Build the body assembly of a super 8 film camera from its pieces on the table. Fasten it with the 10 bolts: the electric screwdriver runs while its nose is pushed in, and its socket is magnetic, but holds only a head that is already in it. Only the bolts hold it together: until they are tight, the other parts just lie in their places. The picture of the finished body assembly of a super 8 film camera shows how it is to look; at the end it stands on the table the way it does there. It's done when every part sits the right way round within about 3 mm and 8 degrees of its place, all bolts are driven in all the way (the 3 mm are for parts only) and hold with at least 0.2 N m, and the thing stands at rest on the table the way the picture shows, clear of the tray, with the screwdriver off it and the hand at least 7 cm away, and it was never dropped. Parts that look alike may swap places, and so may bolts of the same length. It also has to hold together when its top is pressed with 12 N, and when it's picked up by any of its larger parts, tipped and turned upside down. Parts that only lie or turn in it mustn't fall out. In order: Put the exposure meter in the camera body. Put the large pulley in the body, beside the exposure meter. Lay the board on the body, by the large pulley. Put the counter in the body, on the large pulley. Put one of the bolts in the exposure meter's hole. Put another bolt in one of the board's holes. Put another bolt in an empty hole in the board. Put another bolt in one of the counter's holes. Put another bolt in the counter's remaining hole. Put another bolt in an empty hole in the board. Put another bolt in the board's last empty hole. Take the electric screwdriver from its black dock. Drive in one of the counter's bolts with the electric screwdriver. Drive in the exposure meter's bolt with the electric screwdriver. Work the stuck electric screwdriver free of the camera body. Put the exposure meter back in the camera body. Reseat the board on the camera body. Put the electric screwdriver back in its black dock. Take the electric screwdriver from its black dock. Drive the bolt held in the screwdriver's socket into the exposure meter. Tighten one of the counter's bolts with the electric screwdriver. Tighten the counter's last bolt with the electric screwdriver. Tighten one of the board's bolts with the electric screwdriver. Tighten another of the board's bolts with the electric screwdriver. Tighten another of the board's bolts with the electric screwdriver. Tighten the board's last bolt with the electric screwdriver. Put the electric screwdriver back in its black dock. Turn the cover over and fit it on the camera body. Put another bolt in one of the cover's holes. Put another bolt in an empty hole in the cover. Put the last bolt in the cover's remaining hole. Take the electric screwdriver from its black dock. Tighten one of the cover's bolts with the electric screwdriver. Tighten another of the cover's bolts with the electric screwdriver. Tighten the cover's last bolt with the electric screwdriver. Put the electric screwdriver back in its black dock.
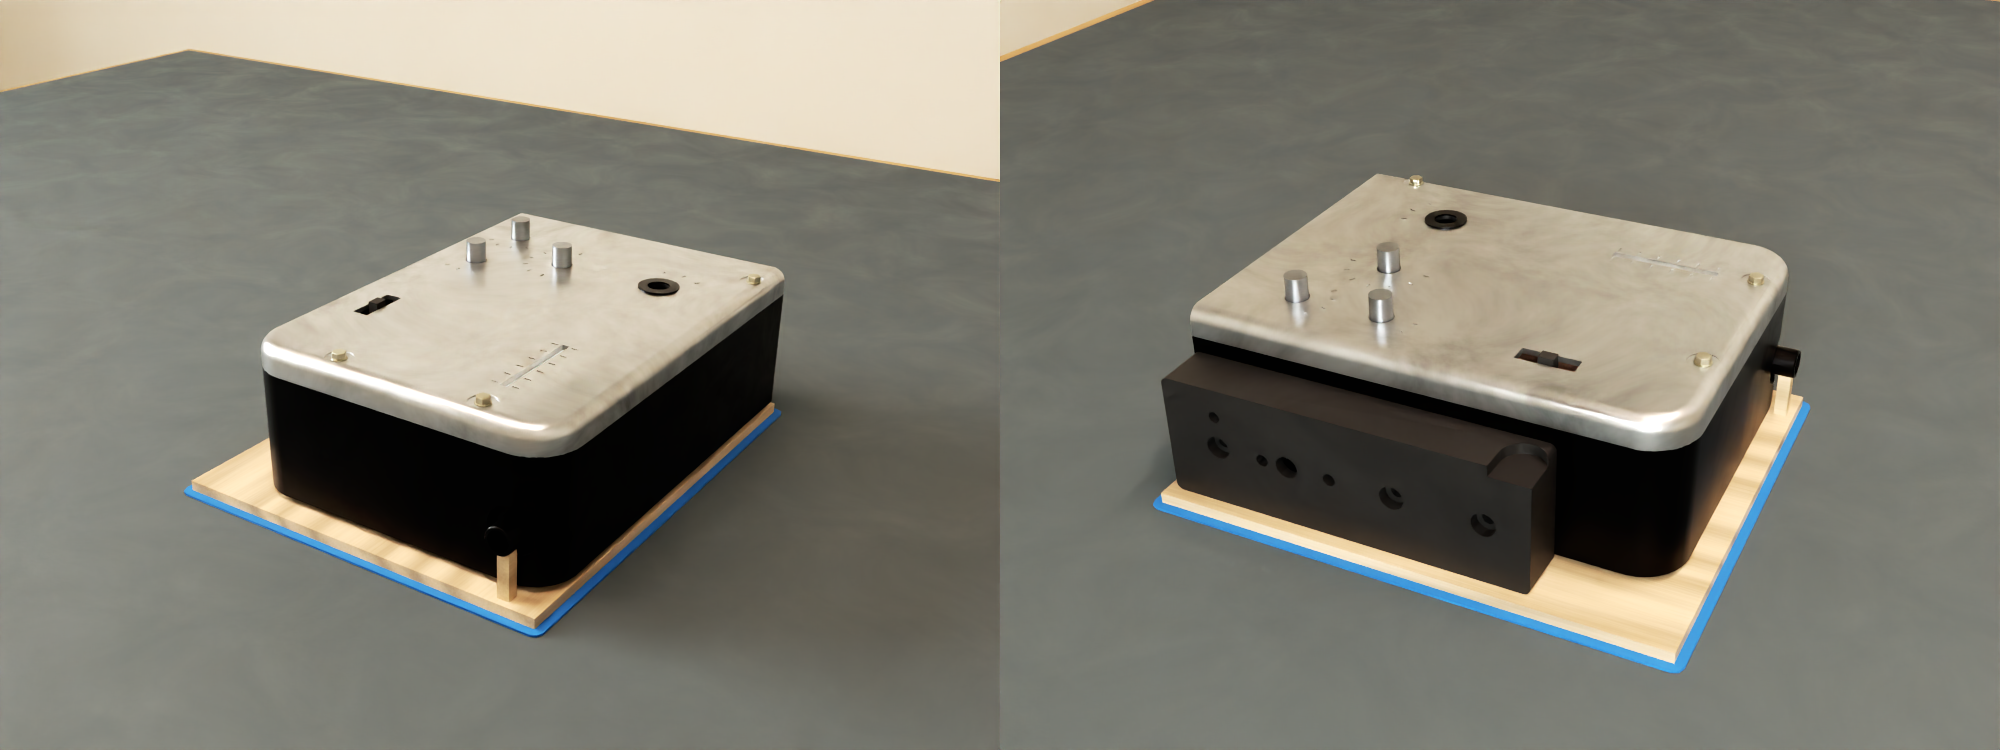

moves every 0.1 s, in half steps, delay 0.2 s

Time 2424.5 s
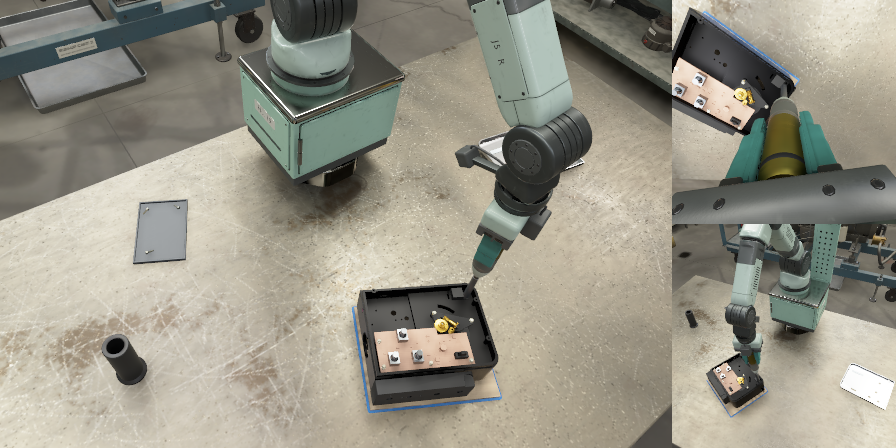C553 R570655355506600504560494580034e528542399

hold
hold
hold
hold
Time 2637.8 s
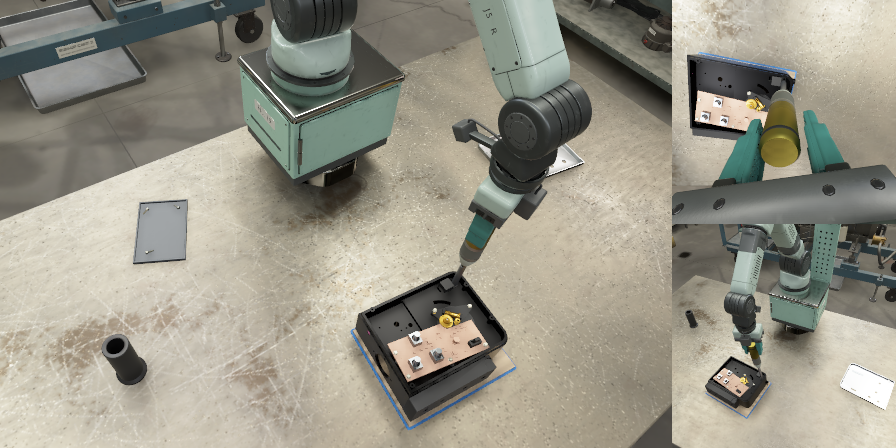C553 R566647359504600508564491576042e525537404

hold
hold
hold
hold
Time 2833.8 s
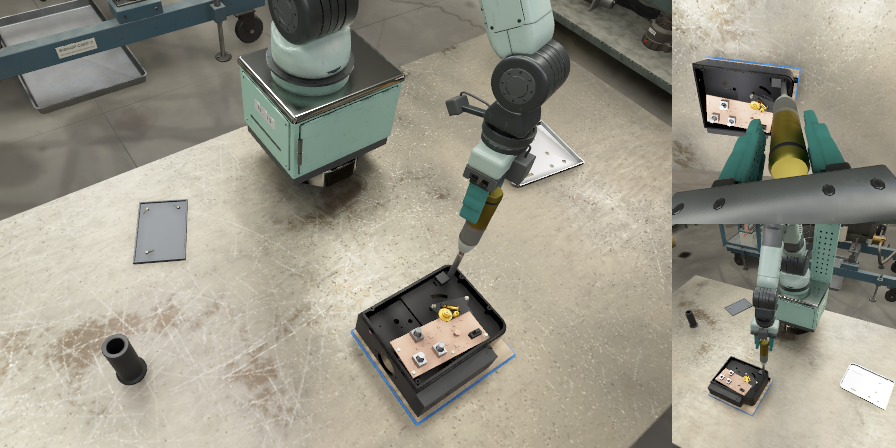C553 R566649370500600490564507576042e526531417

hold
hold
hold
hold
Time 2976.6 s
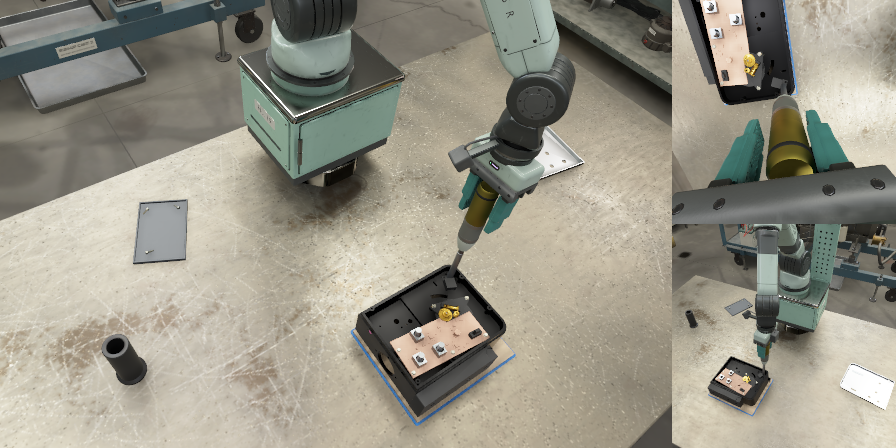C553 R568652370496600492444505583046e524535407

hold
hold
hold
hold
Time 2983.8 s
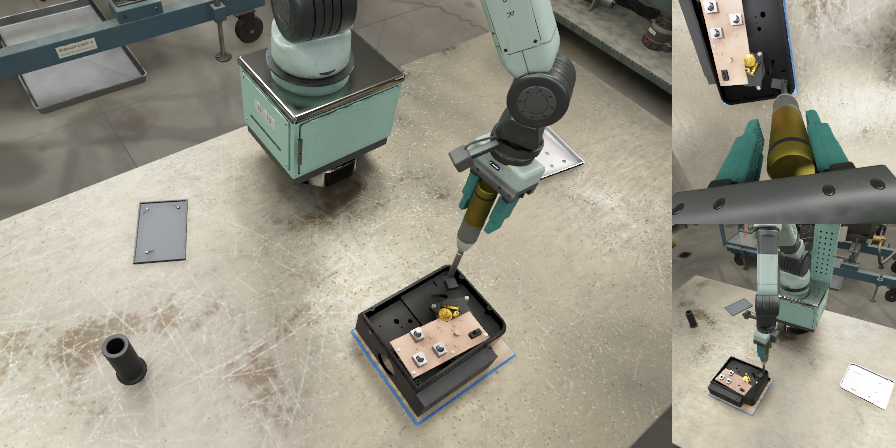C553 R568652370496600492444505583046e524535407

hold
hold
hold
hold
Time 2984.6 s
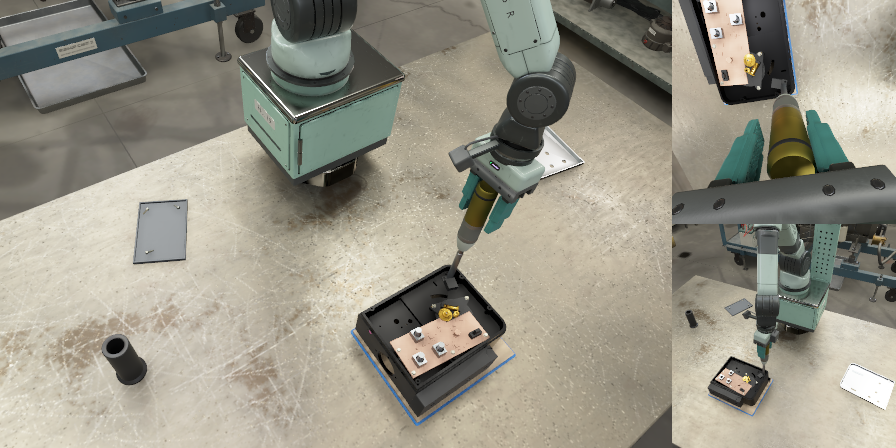C553 R568652370496600492444505583046e524535407

hold
hold
hold
hold
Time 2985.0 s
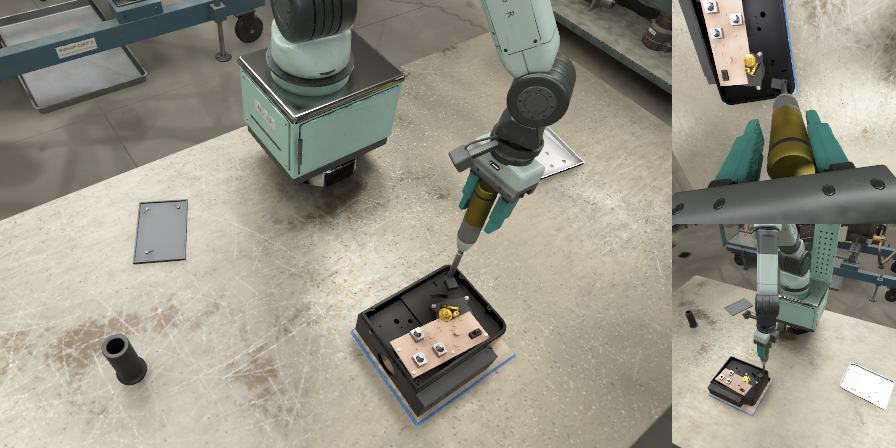C553 R568652370496600492444505583046e524535407

hold
R500500500499512498500
R500500500498538497500
R500500500497558495500
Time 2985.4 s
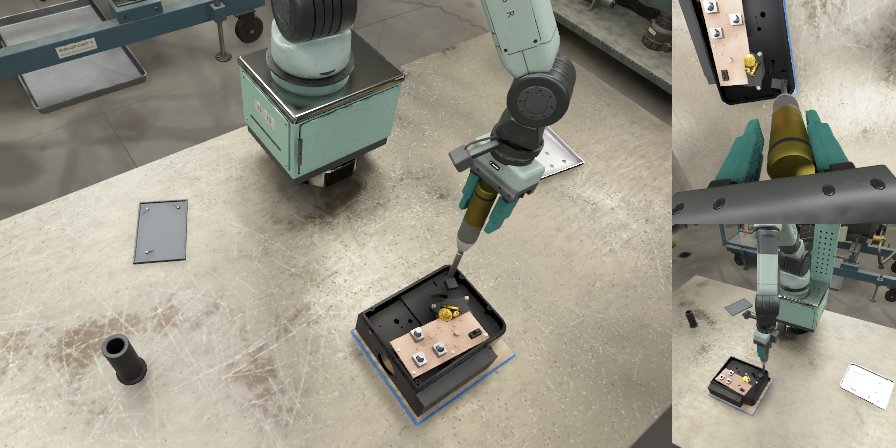C553 R568652370496600492445505583046e524535407

R500500500499566494500
R500500500499566494500
R500500500497566495500
R500500500497564495500
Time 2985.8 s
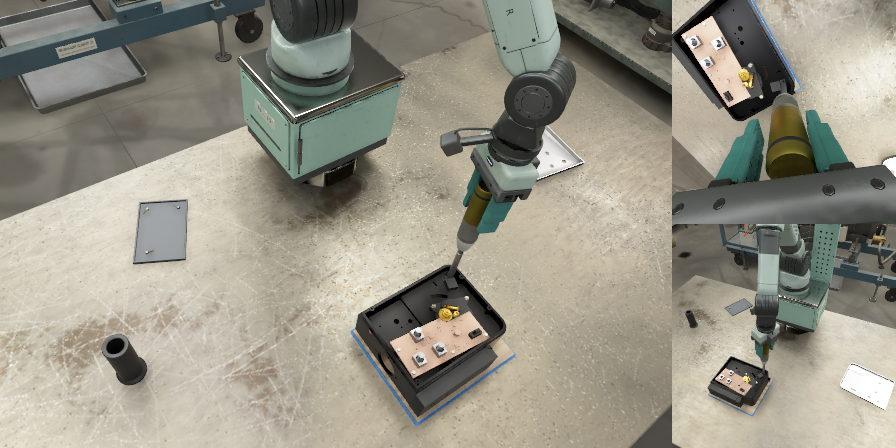C553 R568652369496600492491508599046e527535410

R500500500496564493500
R498500501496566493500
R499500503499566494500
R500500500499566494500
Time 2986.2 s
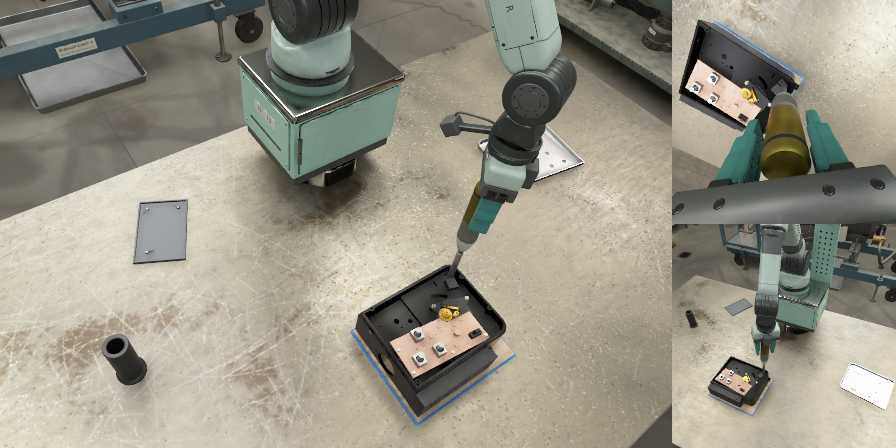C553 R568652369497600491533510594046e529534412

R500498500499566494500
R500498500497564495500
R500500500497566495500
R500500500499564494500
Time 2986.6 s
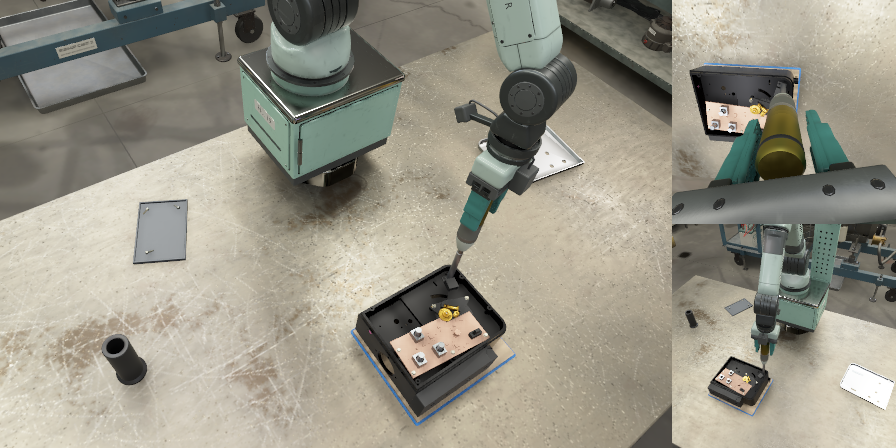C553 R567652369497600491574508567046e531534415

R498500501497566492500
R498500501496564493500
R500500500497566495500
R500500500500552496500
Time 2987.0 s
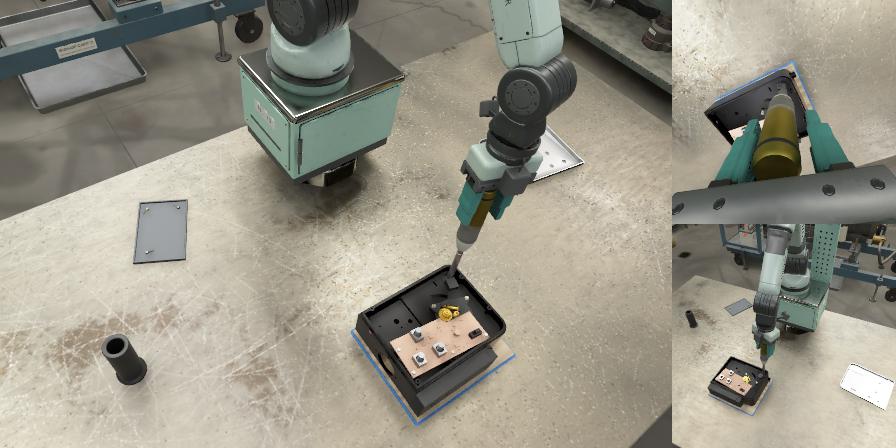C553 R567652369498600490597505523046e533534418

R500500500501528497500
hold
hold
hold
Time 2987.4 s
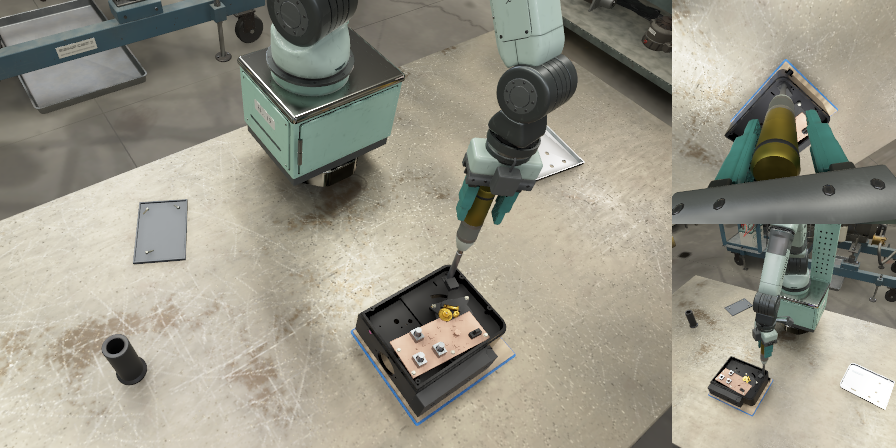C553 R567652369497600491600502493046e536534420

hold
hold
hold
hold
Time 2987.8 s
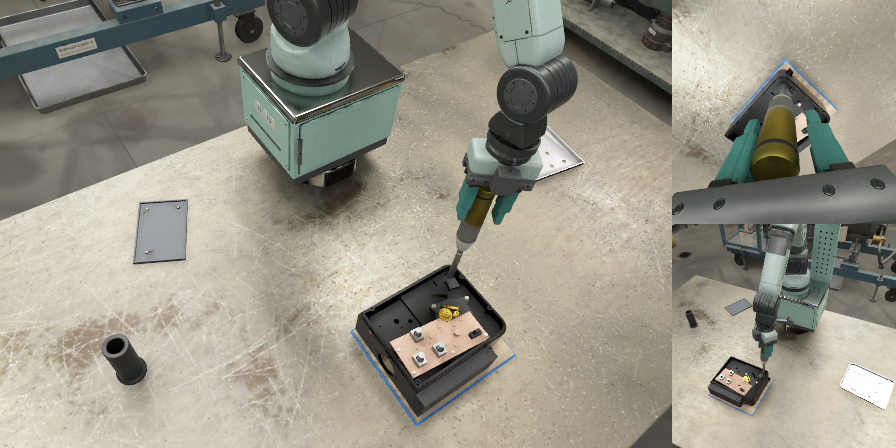C553 R567652369497600491600502493046e536534420

hold
hold
hold
hold
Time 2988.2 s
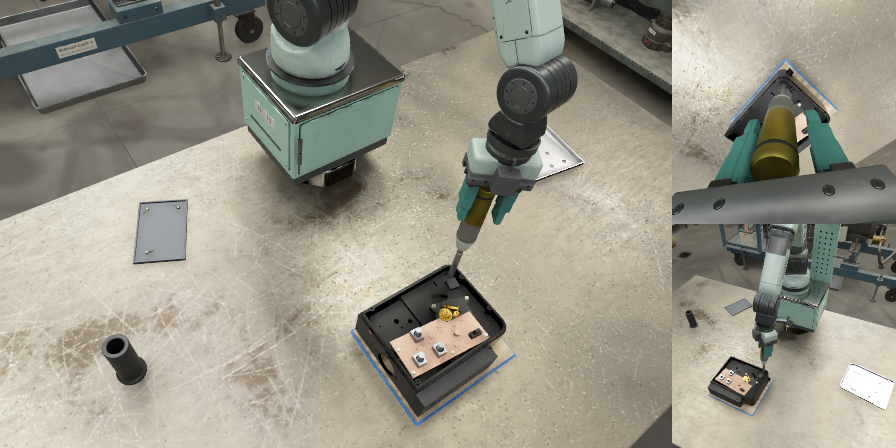C553 R567652370497600491600502494046e536534420

hold
hold
hold
hold
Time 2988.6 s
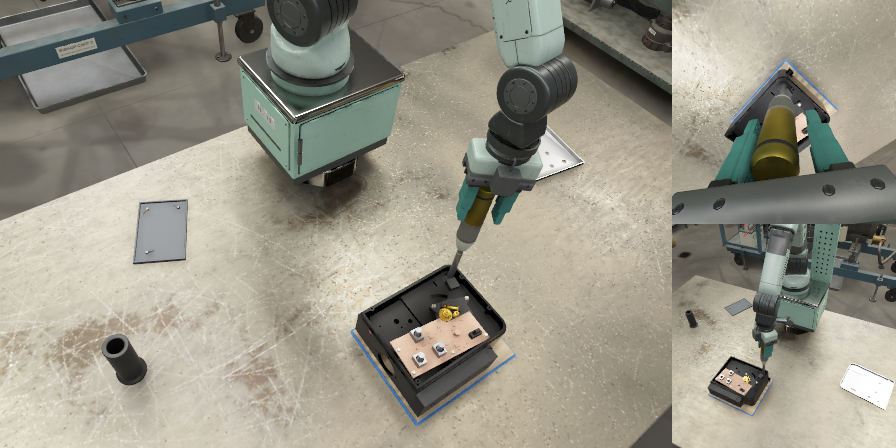C553 R567652370497600491600502494046e536534420

hold
hold
hold
hold
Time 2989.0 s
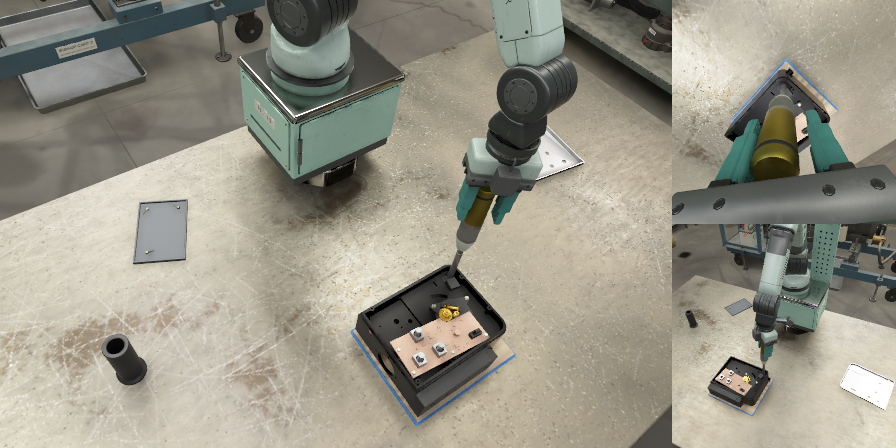C553 R567652369497600491600502494046e536534420

hold
hold
R496500500499500498500
R493500500498500497500
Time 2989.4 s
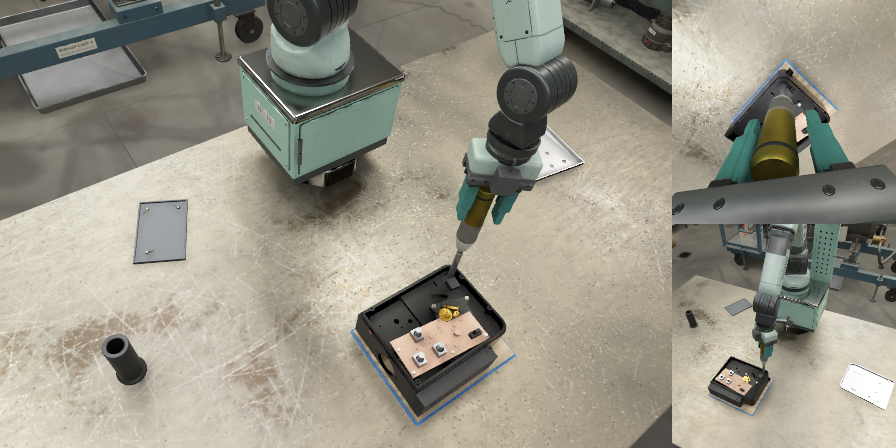C553 R567652370497600491600502494046e536534420

R491500501500500496500
R491500501500500496500
R493500500500500496500
R493500500500500496500
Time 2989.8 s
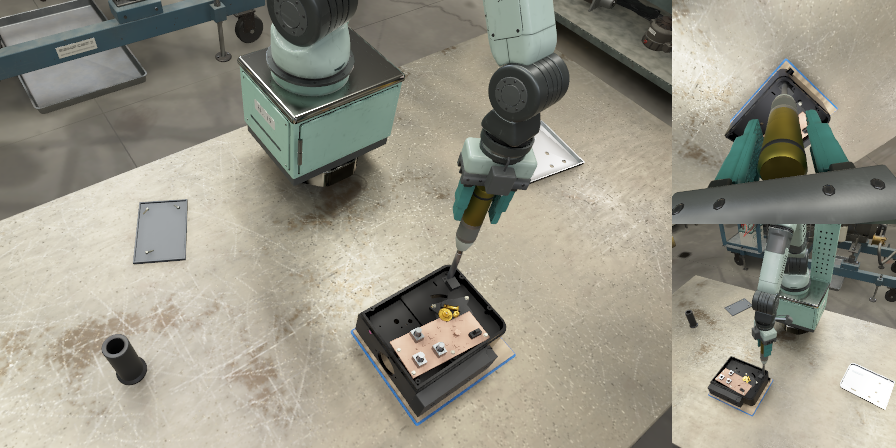C553 R565652370500600490600500494046e534533420

R491500501500500496500
R494500501500498496500
R496500500
R498500501
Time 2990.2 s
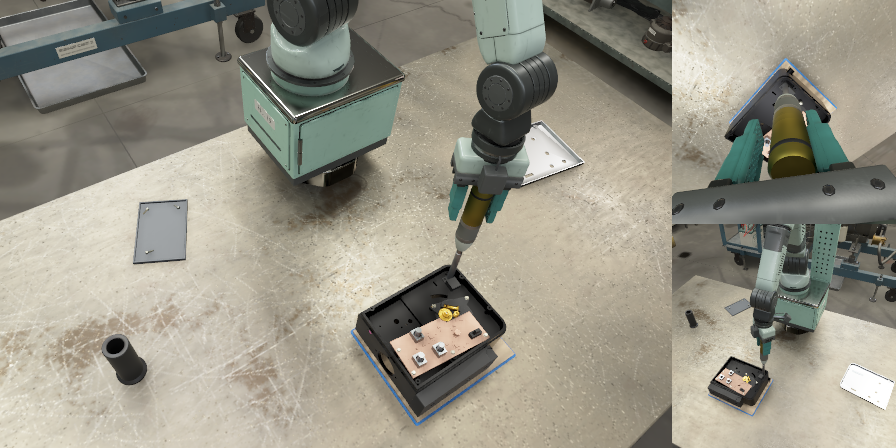C553 R564652370503599490600496494046e532532420

hold
hold
hold
hold
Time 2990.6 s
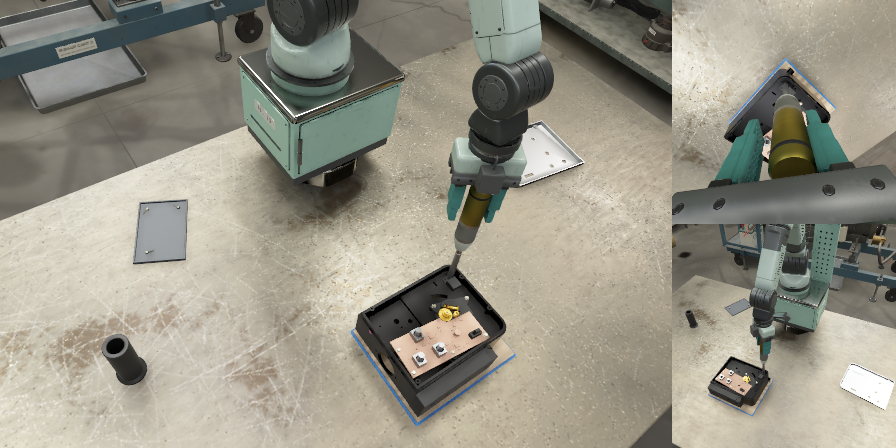C553 R563652370504599490600496494046e531532419

hold
hold
hold
hold
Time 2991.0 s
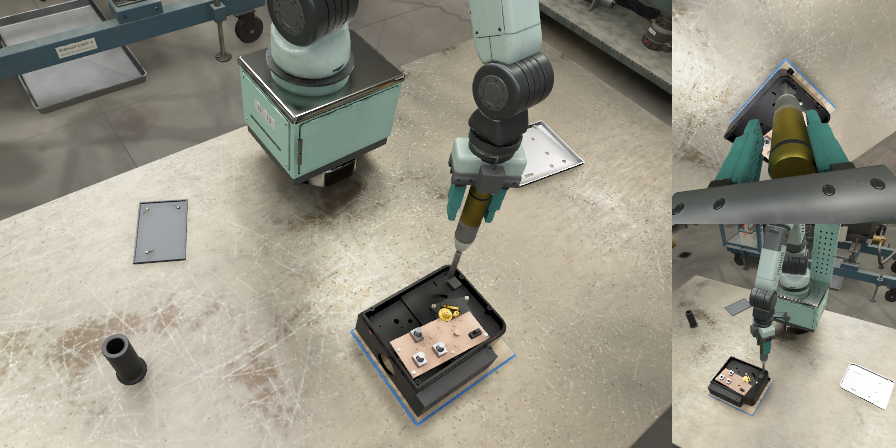C553 R563652370504599490600496494046e531532419

hold
hold
hold
hold
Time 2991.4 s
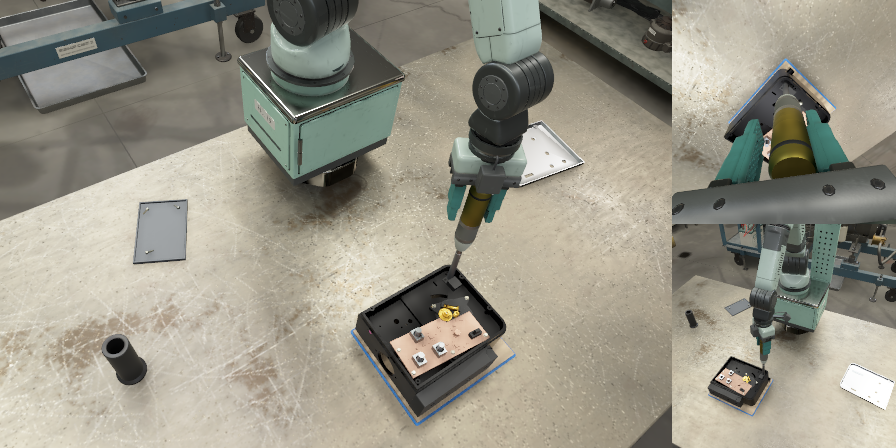C553 R563652370504599490600496494046e531532419

hold
hold
hold
hold
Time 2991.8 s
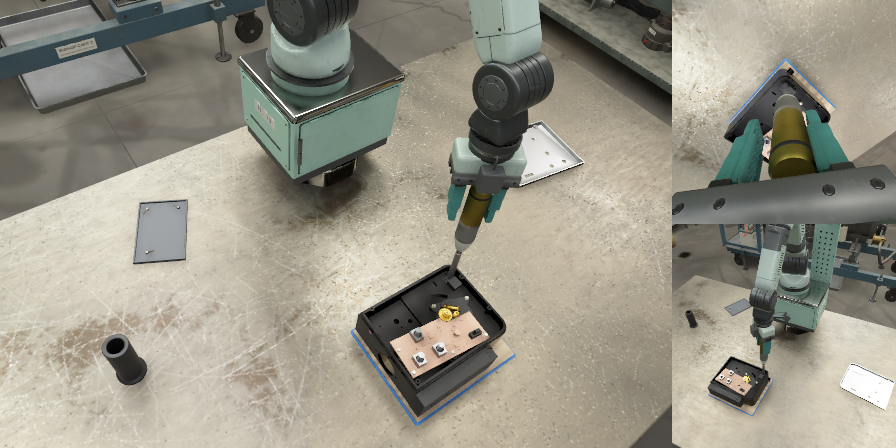C553 R563652370504599490600496494046e531532419

R500500500500496500500
R499500498500484500500
R497500495500474500500
R497500495502470499500
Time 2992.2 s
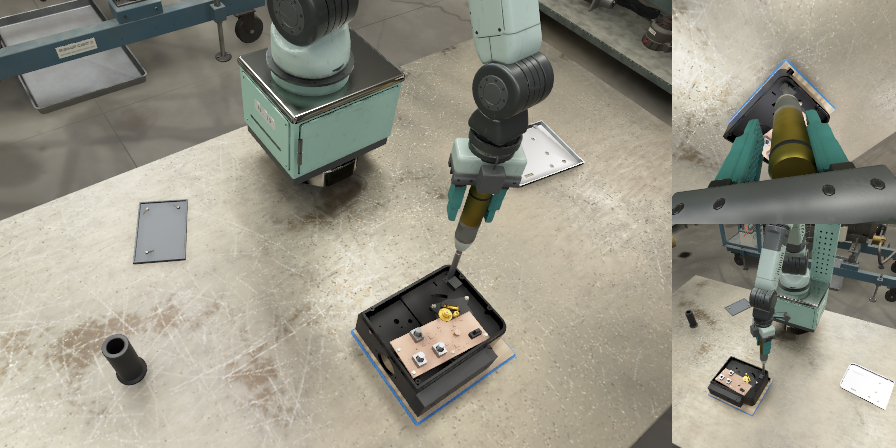C553 R564652370504599490600496497046e531532419

R497500495502468499500
R498500497501468502500
R498500497501468502500
R498500497500470500500
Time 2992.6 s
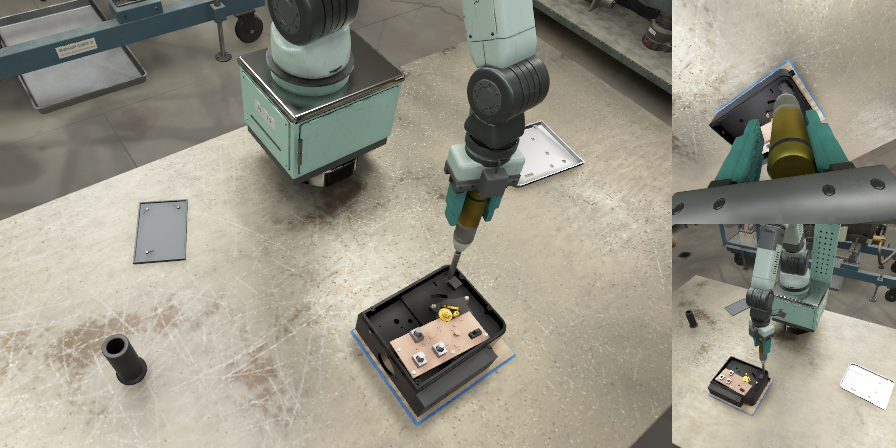C553 R563652369506599492597496523046e527532416

R497500495500468500500
R498500497500468500500
R498500497500468500500
R498500497500470500500
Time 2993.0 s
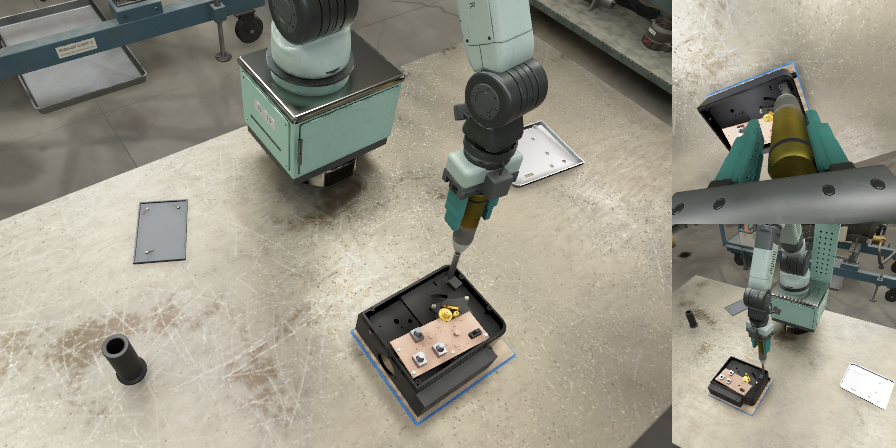C553 R563652368507600493590496543046e526532414

R497500495502470499500
R497500495501470497500
R498500497499470498500
R498500497500468500500
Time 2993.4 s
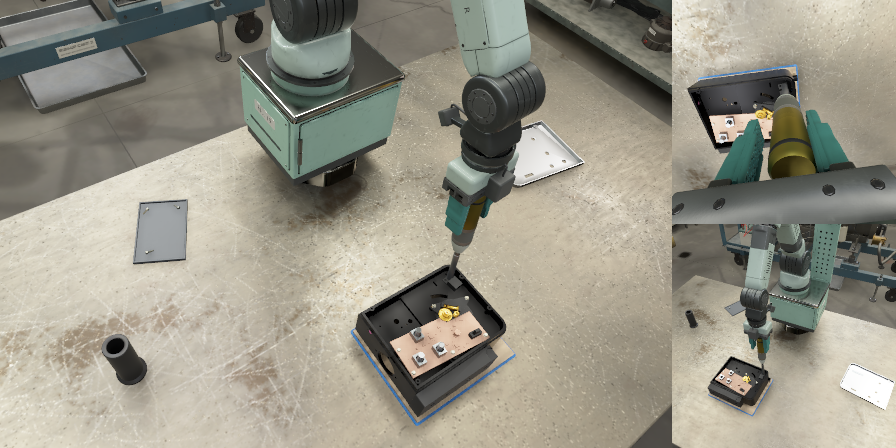C553 R562652367509599496578496562047e523533412

R497500495500474500500
R498500497500486500500
hold
hold
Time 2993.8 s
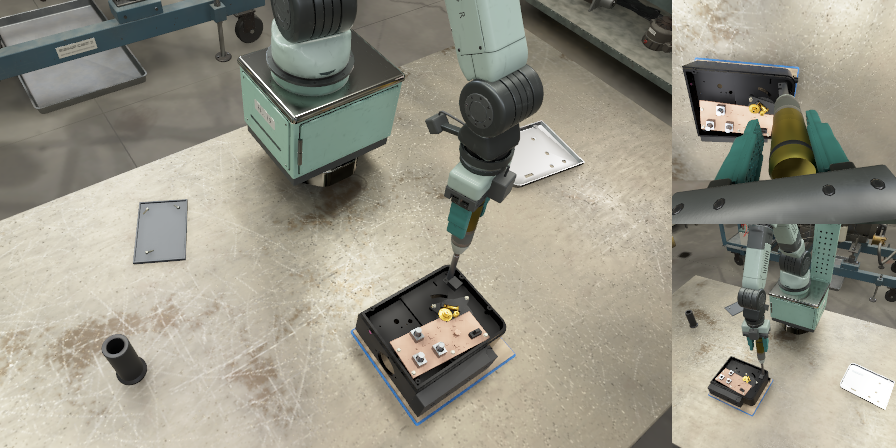C553 R562652366510599497564496577047e521533410

hold
hold
hold
hold
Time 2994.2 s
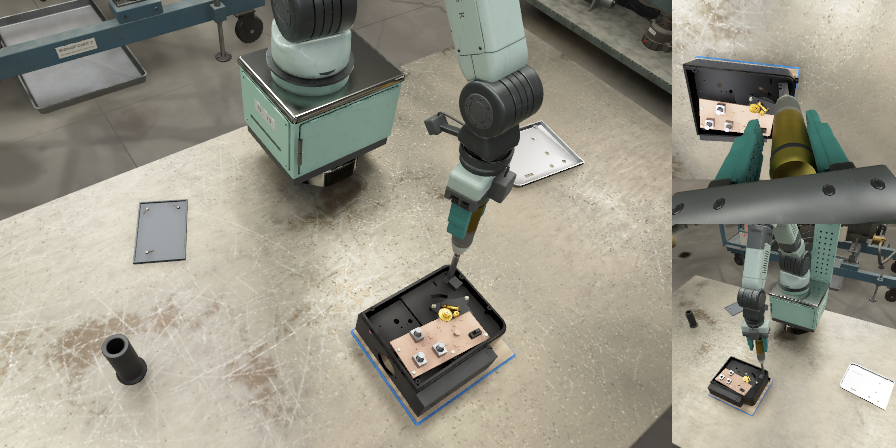C553 R562652366510599497563496577047e521533410

hold
hold
hold
hold
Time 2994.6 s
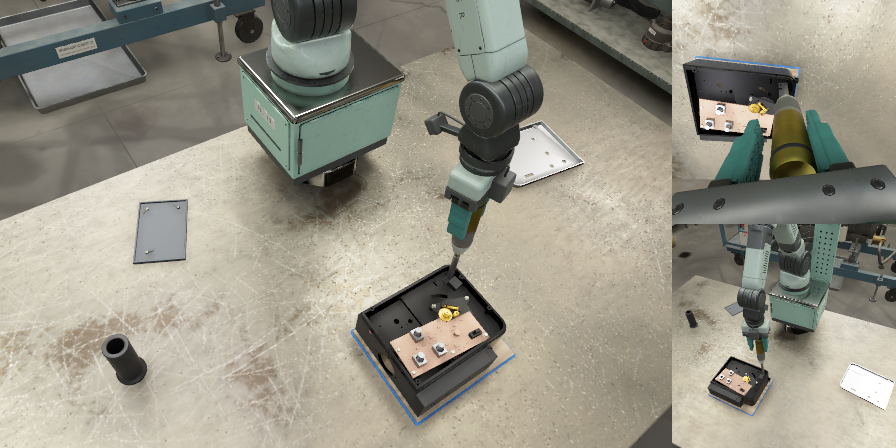C553 R562652366510599497564496577047e521533410

hold
hold
hold
hold
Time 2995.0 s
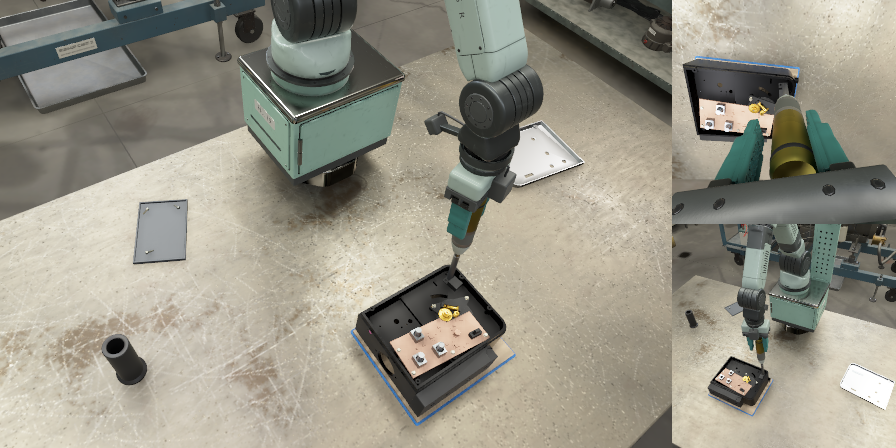C553 R562652366510599497564496577047e521533410

hold
hold
R500500500502498499500
R502500499502488499500
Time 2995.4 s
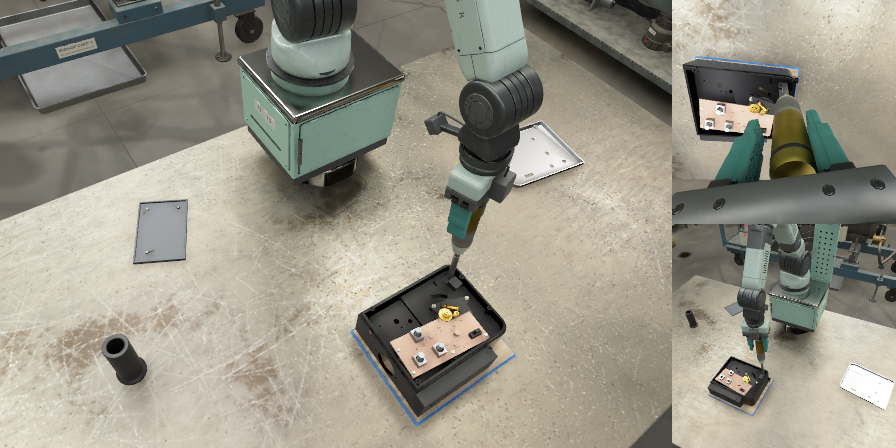C553 R562652366510599497564496577047e521533410

R502500496500476500500
R501500494500468500500
R501500494500466500500
R500500493500466500500
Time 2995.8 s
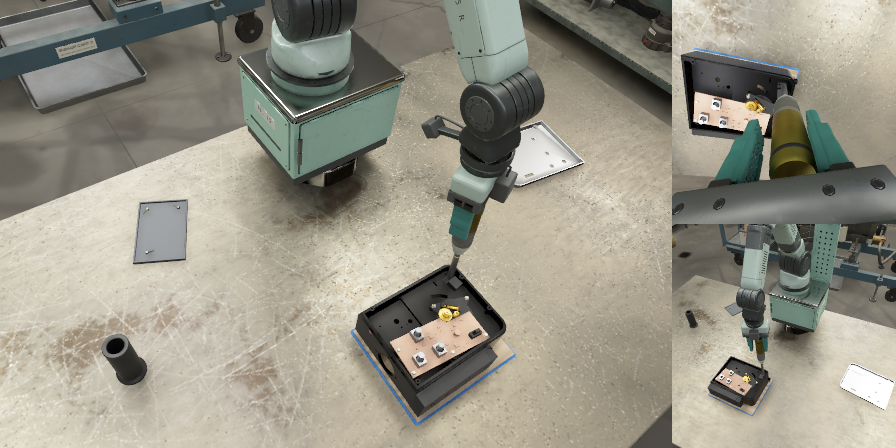C553 R562652366510599499551495586047e520534408

R503500493500466500500
R500500493501466502500
R501500494501466502500
R502500492500468500500
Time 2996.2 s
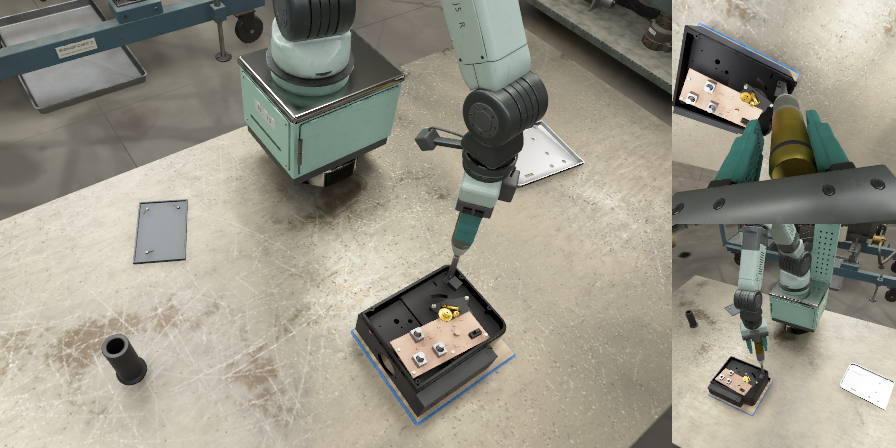C553 R563652365510599501531496595047e519534406

R503500493500466500500
R501500494502468499500
R503500493502468499500
R501500494501468497500
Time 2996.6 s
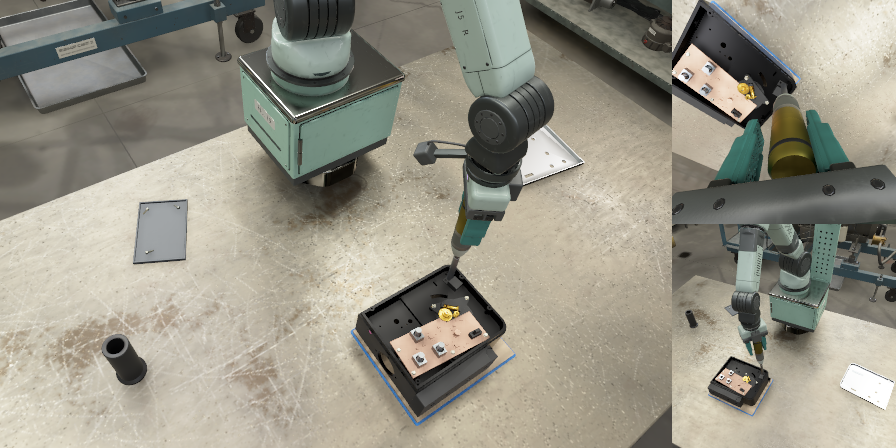C553 R563652364509600504503495600047e517536402

R501500494501468497500
R501500494500478500500
R502500496
hold
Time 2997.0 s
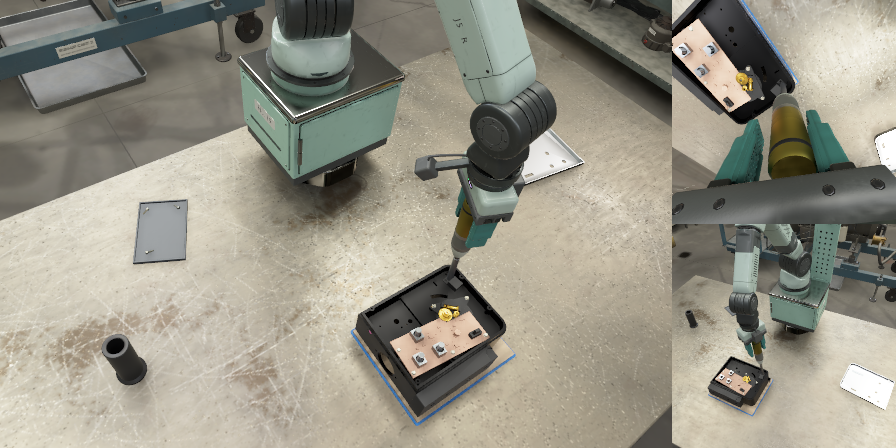C553 R563652363509599506484495599047e515537400

hold
hold
hold
hold
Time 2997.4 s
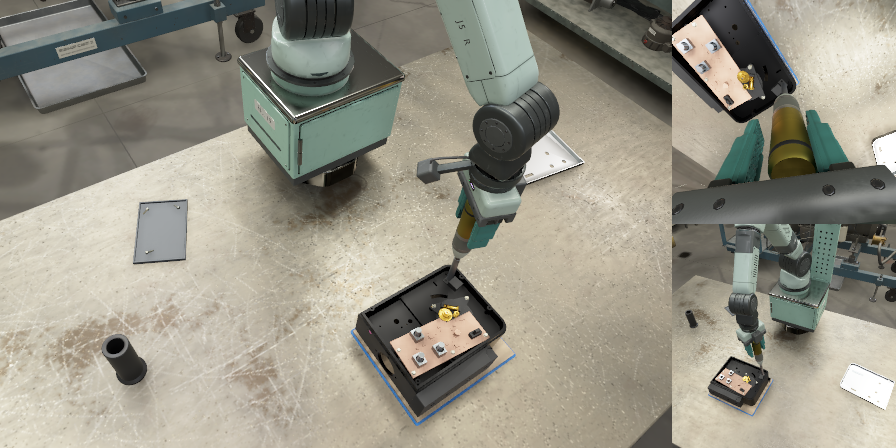C553 R563652363508599506482495598046e516537400

hold
hold
hold
hold
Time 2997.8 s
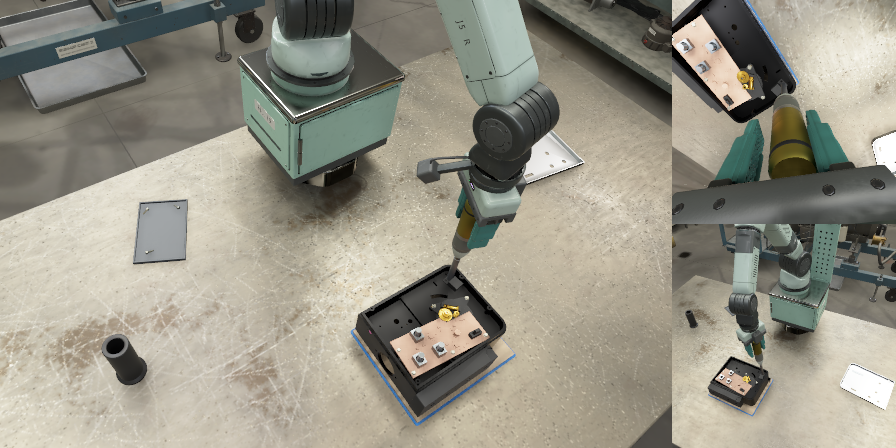C553 R563652363508599506482495598046e516537400

hold
hold
hold
hold
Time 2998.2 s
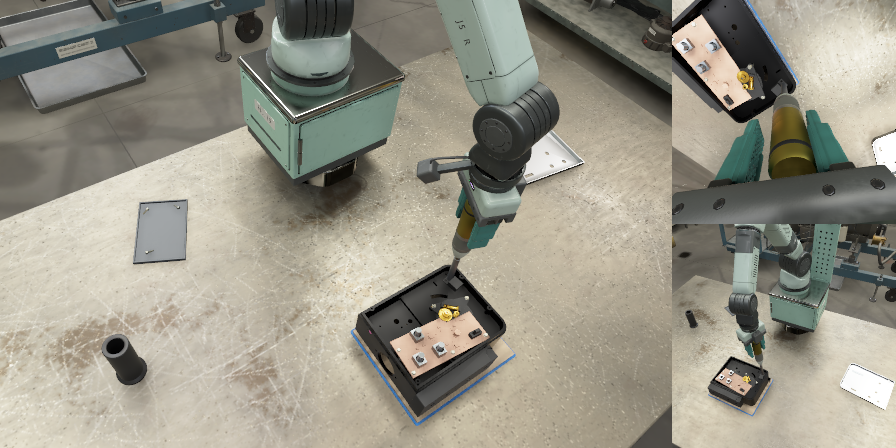C553 R563652363508599506482495598046e516537400

hold
hold
hold
hold
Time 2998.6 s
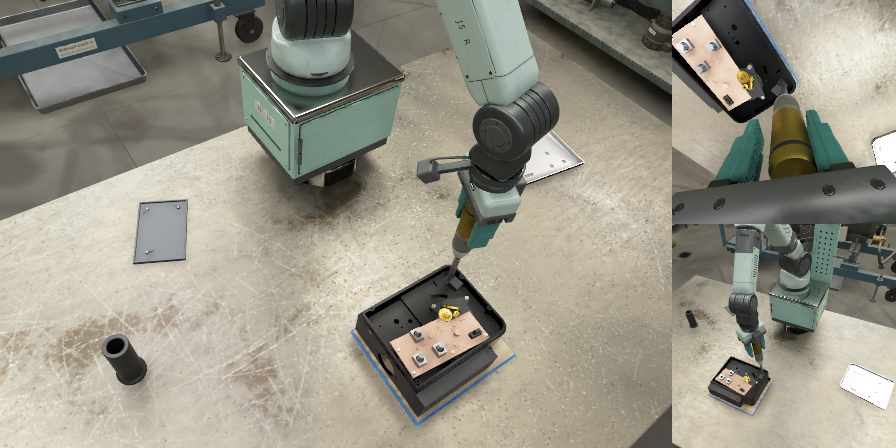C553 R563652363508599506482495598046e516537400

R502500499500488500500
R504500500500474500500
R506500499500468500500
R505500497498466501500
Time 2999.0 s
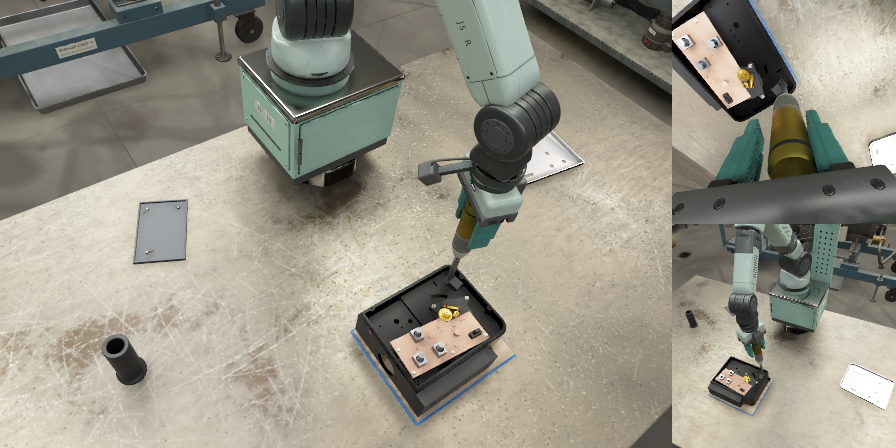C553 R564652363508599507476495597046e516538399

R505500497498466501500
R505500497500466500500
R505500497500466500500
R506500499500464500500
